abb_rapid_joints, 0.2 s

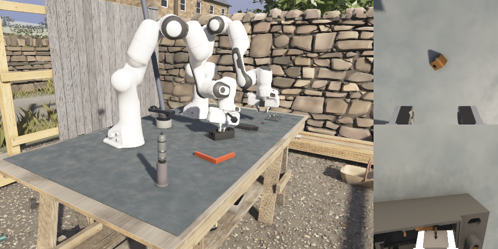R joints 26 27 19 129 -29 40 97, 414 -17 54, 0 -24 -97, -47 -86 22, 0. L joints 21 11 -25 147 -17 25 -68, 498 413 98, -5 21 -98, 98 18 -1, 40. Camera 1057 -1378 490, -52 81 -27, 84 54 2
T_ROB_R: MoveAbsJ [25.9,26.6,19.0,128.9,-28.9,40.2,96.7], vmax, fine, tool0;
T_ROB_R: g_MoveTo 0.2;
T_ROB_L: MoveAbsJ [20.9,11.4,-25.2,147.0,-16.9,25.3,-68.1], vmax, fine, tool0;
T_ROB_L: g_MoveTo 39.7;

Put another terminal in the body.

T_ROB_R: MoveAbsJ [26.2,27.3,18.7,128.7,-29.4,39.7,97.2], vmax, fine, tool0;
T_ROB_R: g_MoveTo 0.0;
